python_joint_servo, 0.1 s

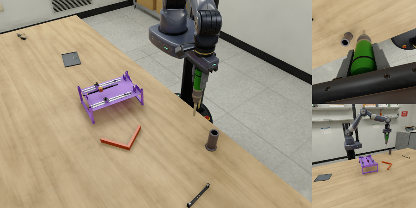R joints -59 51 55 0 73 66, 363 496 287, 0 0 -100, -13 -99 0, 36. Torso joints 590. Base. Camera 935 978 842, -46 -58 -67, -79 61 1
arm.servo_j([-1.021, 0.894, 0.963, 0.000, 1.282, 1.150])
arm.gripper.move(0.036)
torso.move(0.590)
base.move(0.000, 0.000, 0.000)

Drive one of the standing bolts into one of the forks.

arm.servo_j([-0.960, 0.793, 1.140, -0.001, 1.208, 1.090])
arm.gripper.move(0.000)
